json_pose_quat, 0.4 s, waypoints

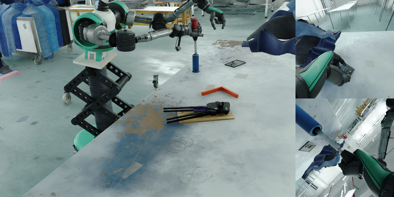R 677 68 242, 95 29 -8, -30 94 -17, 0, tips 35 63 103, 20 36 75, 6 35 76, -9 31 73, -21 30 71. L 748 160 246, 14 -41 -90, -95 -30 -1, 19, tips 15 -23 124, 15 -71 126, 6 -43 74, -10 -40 66, -22 -39 60. Base. Camera 878 -1787 720, -28 86 -43, 96 26 -9
{"right": {"position": [0.677, 0.068, 0.242], "rotation": [0.675, -0.168, 0.717, 0.042], "gripper": 0.000, "thumb": [0.035, 0.063, 0.103], "index": [0.020, 0.036, 0.075], "middle": [0.006, 0.035, 0.076], "ring": [-0.009, 0.031, 0.073], "little": [-0.021, 0.030, 0.071]}, "left": {"position": [0.748, 0.160, 0.246], "rotation": [0.129, 0.786, -0.577, 0.183], "gripper": 0.019, "thumb": [0.015, -0.023, 0.124], "index": [0.015, -0.071, 0.126], "middle": [0.006, -0.043, 0.074], "ring": [-0.010, -0.040, 0.066], "little": [-0.022, -0.039, 0.060]}, "base": [0.000, 0.000, 0.000]}

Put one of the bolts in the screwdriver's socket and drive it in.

{"right": {"position": [0.676, 0.068, 0.285], "rotation": [0.672, -0.168, 0.720, 0.042], "thumb": [0.033, 0.072, 0.097], "index": [0.020, 0.046, 0.054], "middle": [0.005, 0.042, 0.054], "ring": [-0.010, 0.040, 0.049], "little": [-0.022, 0.042, 0.047]}, "left": {"position": [0.748, 0.160, 0.247], "rotation": [0.127, 0.784, -0.578, 0.188], "thumb": [0.016, -0.024, 0.124], "index": [0.015, -0.069, 0.125], "ring": [-0.010, -0.040, 0.065], "little": [-0.022, -0.039, 0.059]}, "base": [0.000, 0.001, 0.000]}
